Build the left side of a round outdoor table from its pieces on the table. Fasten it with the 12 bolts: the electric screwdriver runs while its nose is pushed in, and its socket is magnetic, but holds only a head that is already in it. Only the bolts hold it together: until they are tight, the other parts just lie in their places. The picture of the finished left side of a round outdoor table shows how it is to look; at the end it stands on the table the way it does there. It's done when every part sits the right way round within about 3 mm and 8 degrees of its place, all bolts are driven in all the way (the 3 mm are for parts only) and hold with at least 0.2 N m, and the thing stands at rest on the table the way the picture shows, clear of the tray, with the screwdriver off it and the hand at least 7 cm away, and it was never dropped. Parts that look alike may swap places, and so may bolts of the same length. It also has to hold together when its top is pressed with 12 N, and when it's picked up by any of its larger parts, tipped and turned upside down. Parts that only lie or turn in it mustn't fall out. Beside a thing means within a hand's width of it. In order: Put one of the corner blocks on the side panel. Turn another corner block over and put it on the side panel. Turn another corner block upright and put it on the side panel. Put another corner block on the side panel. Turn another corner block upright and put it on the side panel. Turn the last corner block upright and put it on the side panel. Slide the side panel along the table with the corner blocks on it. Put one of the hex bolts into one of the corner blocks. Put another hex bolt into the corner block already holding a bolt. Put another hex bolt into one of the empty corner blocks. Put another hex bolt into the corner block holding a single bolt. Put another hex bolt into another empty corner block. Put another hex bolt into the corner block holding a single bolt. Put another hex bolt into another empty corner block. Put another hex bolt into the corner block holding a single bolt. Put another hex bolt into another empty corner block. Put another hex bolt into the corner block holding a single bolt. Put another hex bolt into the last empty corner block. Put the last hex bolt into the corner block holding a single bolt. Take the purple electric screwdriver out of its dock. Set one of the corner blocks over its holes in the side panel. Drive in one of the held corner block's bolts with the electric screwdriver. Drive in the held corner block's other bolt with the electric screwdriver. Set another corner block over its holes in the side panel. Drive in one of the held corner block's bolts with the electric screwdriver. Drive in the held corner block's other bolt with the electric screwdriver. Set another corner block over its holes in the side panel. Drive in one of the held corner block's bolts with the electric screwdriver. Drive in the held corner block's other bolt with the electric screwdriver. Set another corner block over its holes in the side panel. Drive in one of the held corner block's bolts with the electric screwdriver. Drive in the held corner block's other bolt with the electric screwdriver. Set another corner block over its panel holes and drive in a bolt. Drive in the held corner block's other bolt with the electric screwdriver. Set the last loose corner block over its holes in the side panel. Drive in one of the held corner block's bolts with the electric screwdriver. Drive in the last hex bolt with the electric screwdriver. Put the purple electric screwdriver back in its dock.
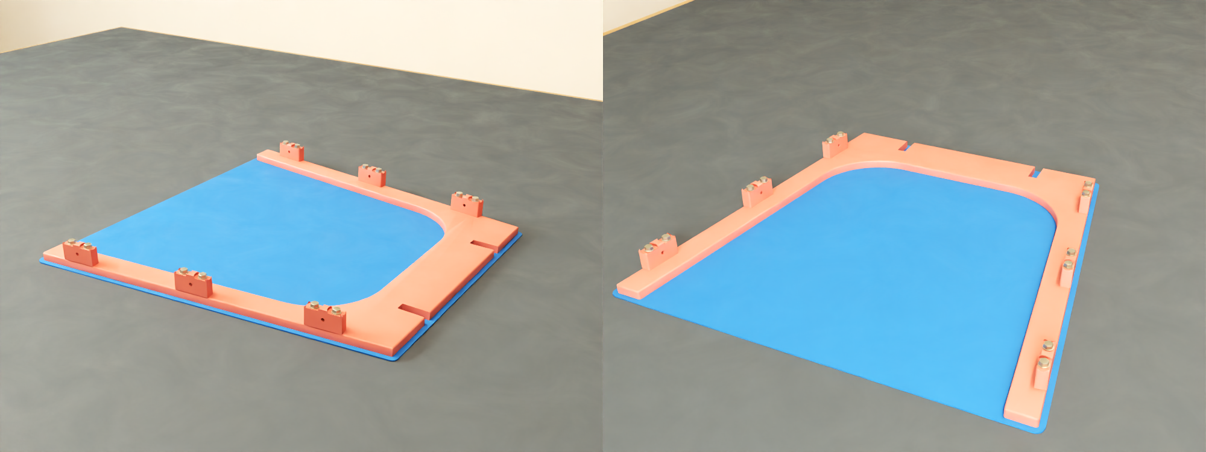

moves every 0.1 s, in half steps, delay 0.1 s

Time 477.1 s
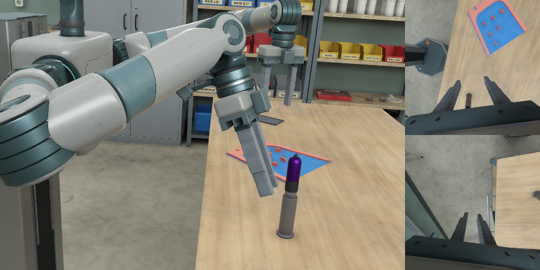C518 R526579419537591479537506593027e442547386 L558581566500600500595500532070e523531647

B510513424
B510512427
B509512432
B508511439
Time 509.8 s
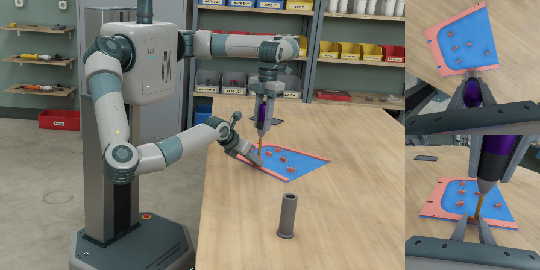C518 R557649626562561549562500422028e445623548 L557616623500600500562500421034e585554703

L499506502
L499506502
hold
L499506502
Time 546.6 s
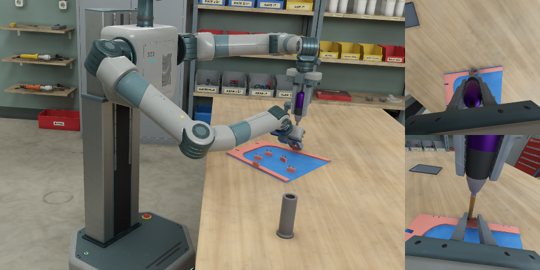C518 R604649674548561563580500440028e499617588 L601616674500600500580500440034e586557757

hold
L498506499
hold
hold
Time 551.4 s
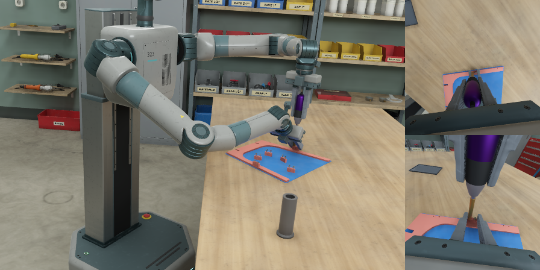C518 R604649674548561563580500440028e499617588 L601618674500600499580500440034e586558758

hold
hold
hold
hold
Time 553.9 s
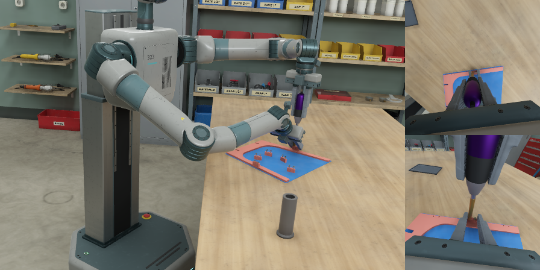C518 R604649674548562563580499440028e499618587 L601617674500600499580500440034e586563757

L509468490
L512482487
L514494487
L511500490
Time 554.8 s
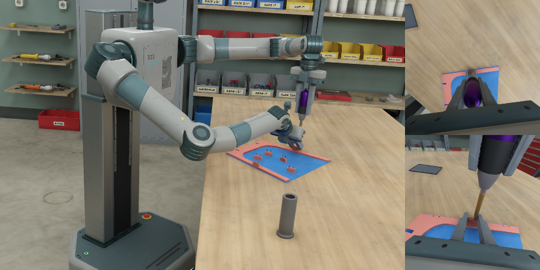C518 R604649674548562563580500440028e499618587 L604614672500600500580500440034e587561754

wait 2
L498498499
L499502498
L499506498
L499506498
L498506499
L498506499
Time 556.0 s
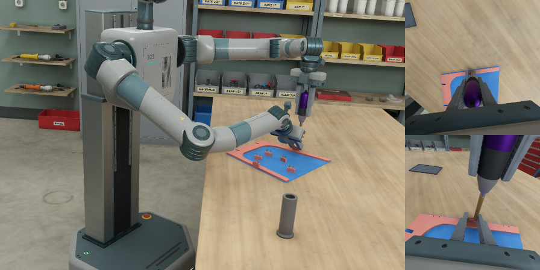C518 R604649674548562563580500440028e499618588 L604615671500600500580500440034e587562754

L498506499
hold
hold
L496504499
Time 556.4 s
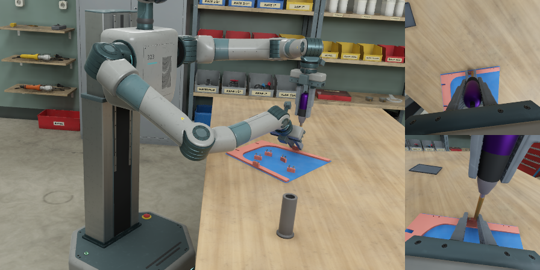C518 R604649674548562563580500440028e499618588 L604616671500600500580500440034e587562754

L496506499
hold
hold
L498506499
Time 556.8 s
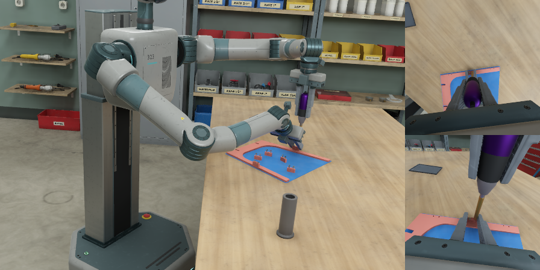C518 R604649674548562563580500440028e499618588 L604616671500600500580500440034e587563754

hold
hold
hold
L496506499
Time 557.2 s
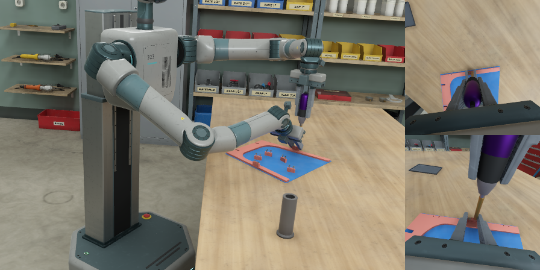C518 R604649674548562563580499440028e499618588 L604617671500600500580500440034e587563754

hold
hold
hold
L496506499
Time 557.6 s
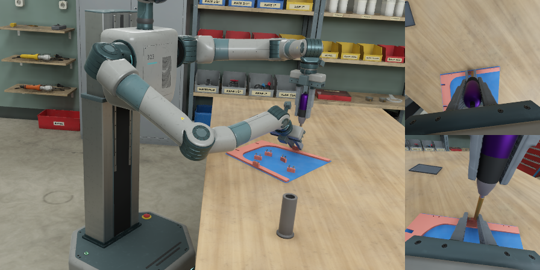C518 R604649674548562563580499440028e499618588 L604617671500600499580500440034e587563754

hold
hold
hold
L496506499
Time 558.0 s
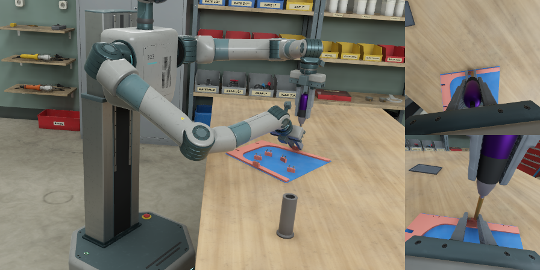C518 R604649674548562563580499440028e499618588 L604617671500600499580500440034e587563754

hold
L498506499
R496500499 L498506499
hold
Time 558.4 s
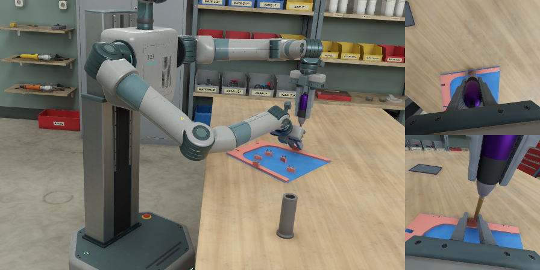C518 R604649674548562563580499440028e499618588 L604617671500600500580500440034e587563754

hold
L496506499
hold
hold
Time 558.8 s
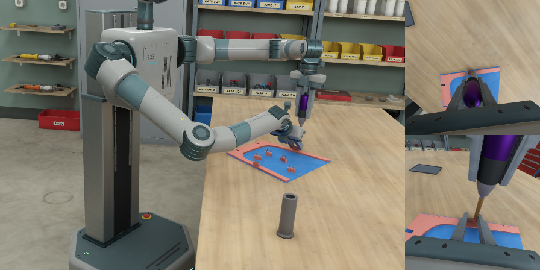C518 R604649674548562563580499440028e499618588 L604617671500600499580500440034e587563754

hold
hold
L496506499
hold
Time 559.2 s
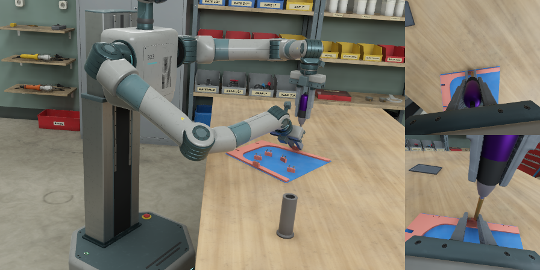C518 R604649674548561563580499440028e499618588 L604618671500600500580500440034e587563754

hold
L498506499
hold
hold
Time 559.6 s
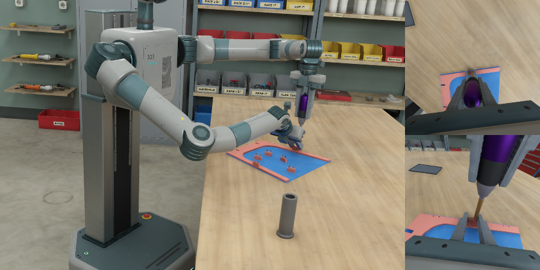C518 R604649674548561563580499440028e499618588 L604618671500600500580500440034e587563754

hold
L496506499
hold
hold
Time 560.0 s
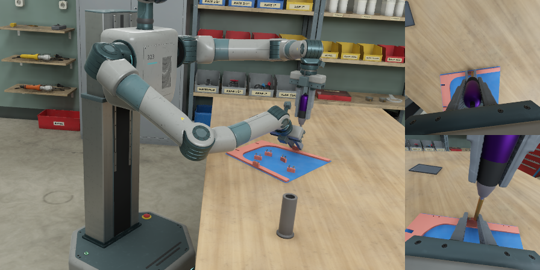C518 R604649674548561563580499440028e499618587 L604618671500600500580500440034e587563754

hold
L498506499
hold
L496506499
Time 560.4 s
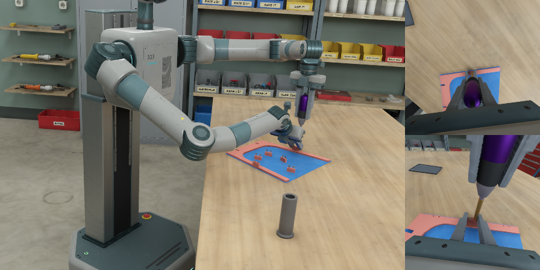C518 R604649674548562563580499440028e499618587 L604618671500600499580500440034e587563754

hold
hold
hold
L498506499
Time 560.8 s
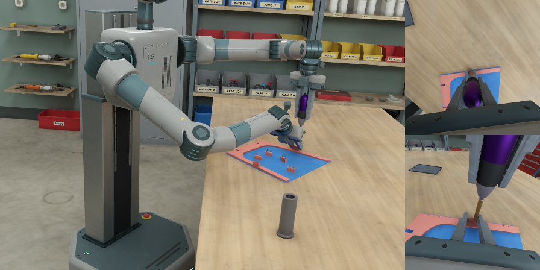C518 R604649674548562563580499440028e499618587 L604618671500600500580500440034e587564754

hold
hold
L496506499
hold
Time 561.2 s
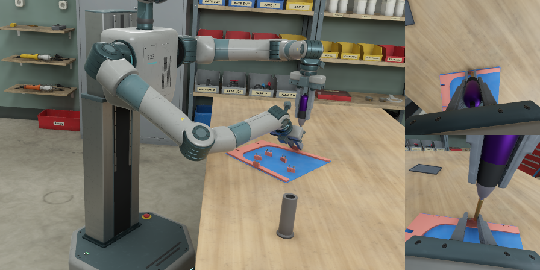C518 R604649674548561563580499440028e499618587 L604618671500600500581500441034e587564754

hold
hold
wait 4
Le500614475
hold
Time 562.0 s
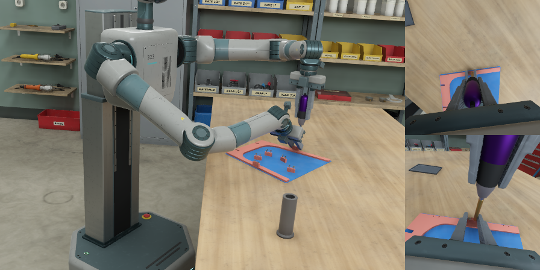C518 R604649674548562563580499440028e499618587 L604618671500600500580500440034e587564754

L498502499
L499492502e500532494
L498480501e501486504
Re503502505 L496470501e500462506
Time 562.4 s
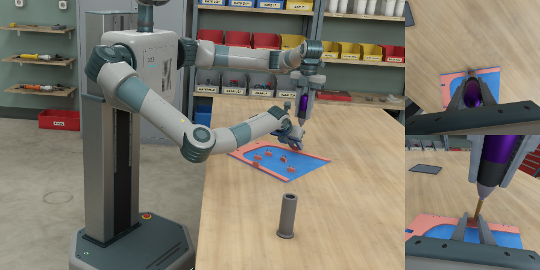C518 R604649674548561563580499439028e500619587 L604618671500600500580500440034e587576750

L493468504e500458508
L488466507
L480484511e498474516
R498502499 L480502513
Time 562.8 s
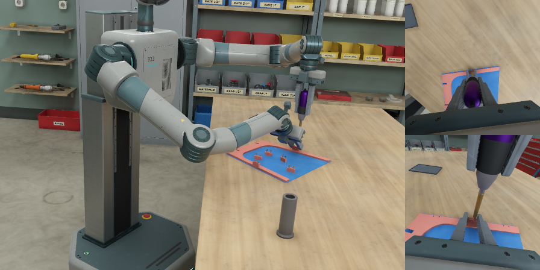C518 R604649674548561563580499440028e500619587 L603614672500600500580500440034e587570752

L485512510e497488518
L490518508
R498500499 L495516503e498494508
Re503502503 L496514501
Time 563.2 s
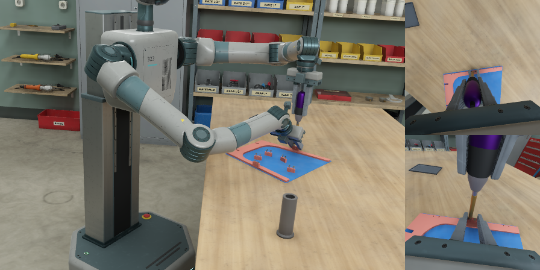C518 R604649674548561563580499440028e500619587 L601616674500600500580500440034e586568755

L498508499e500500500
L496508499
hold
L498508499
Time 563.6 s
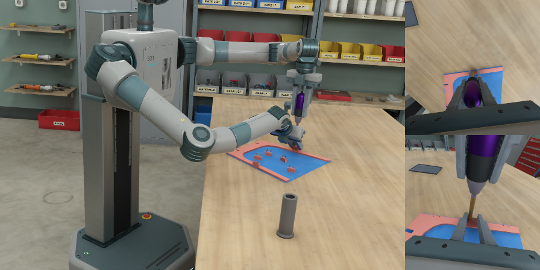C518 R604649674548562563580499440028e500619587 L601617674500600500580500440034e586568756

L498510499
L498510501
L498510499
L498508499
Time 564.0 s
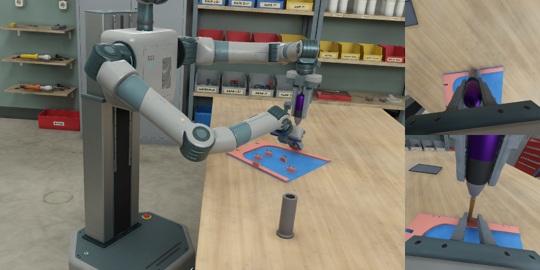C518 R604649674548562563580500440028e500619587 L601618674500600500581500441034e586568756

L498508499
L498508499
hold
hold
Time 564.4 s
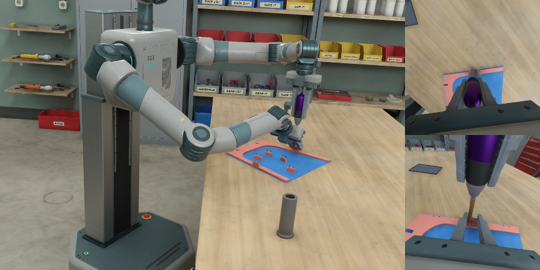C518 R604649674548562563580499440028e500619588 L601618674500600500580500440034e586568756

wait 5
L498502499
L498496499
L498484499
L498474499
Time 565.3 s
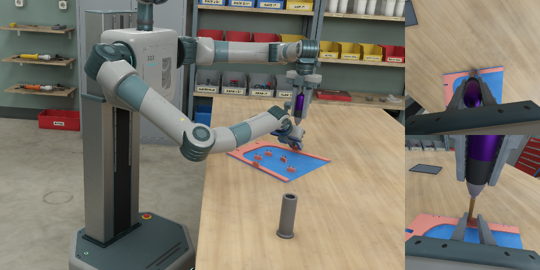C518 R604649674548562563580499440028e500619588 L601618674500600500580500440034e586568756

L498454499
L498430499e499450496
L496416499e499434496
R498502499 L498408499e495422495
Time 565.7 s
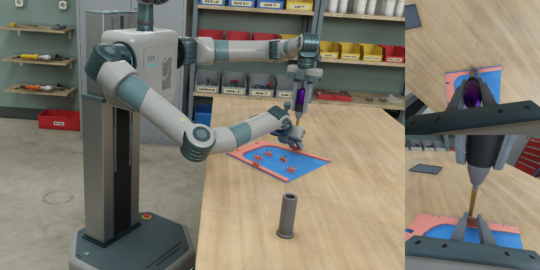C518 R604649674548562563580500440028e500619587 L601611674500600500580500440034e586565756

L498418499
L498436501e495446497
L498460501
R498502499500500500515
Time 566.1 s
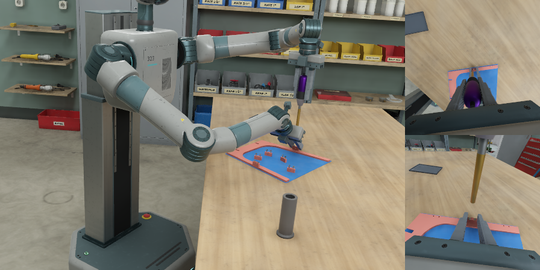C518 R604649674548562563580500440028e500619587 L601598674500600500580500440034e586553755

R498502499500500500511
L498496499
hold
hold
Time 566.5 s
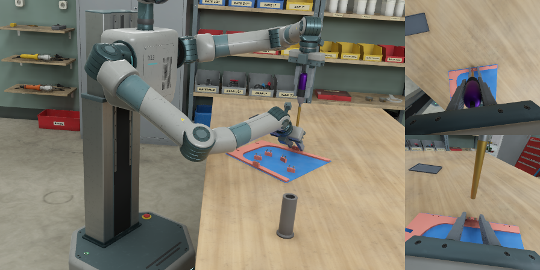C518 R604650674548562563580500440039e499619588 L601597674500600500580500440034e585551755

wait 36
R496494499
R493486496
R490476491
R486466484500502500500
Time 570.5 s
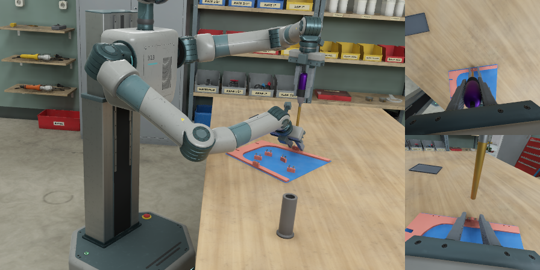C518 R603649674548562563580500440039e499618587 L601597674500600500580500440034e585551755

R480458474500506500505 L495494497
R470456457500514500500 L493494488500502500500
R461460438499522502500 L491492471500506500500
R449470418499534502497 L487490449500510500500
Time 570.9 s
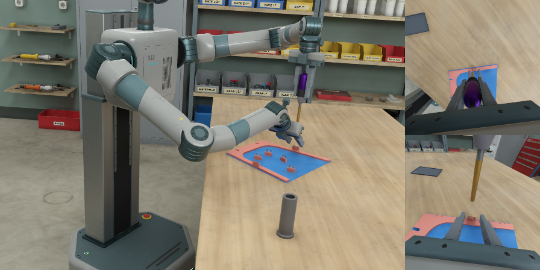C518 R601644670550562561578500437044e497617582 L601597674500600500580500440034e585551755

R442484406500542500500 L482488427500512500500
R439496403500544500500 L476486405501516498500e510484409
R444504408501542498500 L472484387501520498500e505472396
R454510426501534498500 L472482379499522498500e497458387
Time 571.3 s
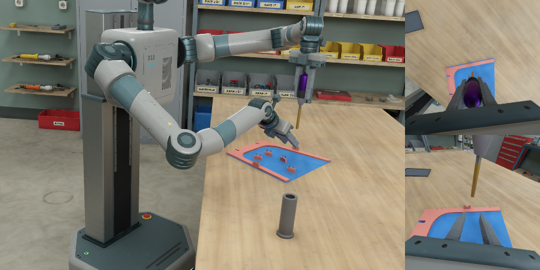C518 R592640655561562549562500422041e487620571 L599596663499600500576501435034e587549745

R465514445500526500500 L472482379498522499500
R478514467500516500500 L474482389498520499500
R490510483 L478484405498518499500
L482488427498514499500
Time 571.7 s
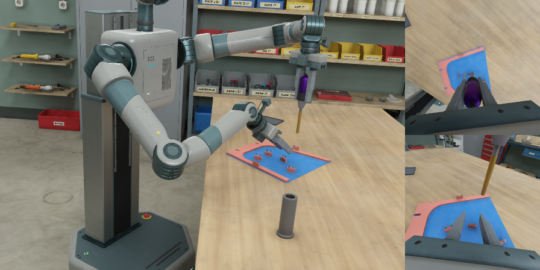C518 R586642645569562538548500412041e479626566 L595594643499600500567500426034e586544726

L486490451498510499500
L491492473
hold
hold
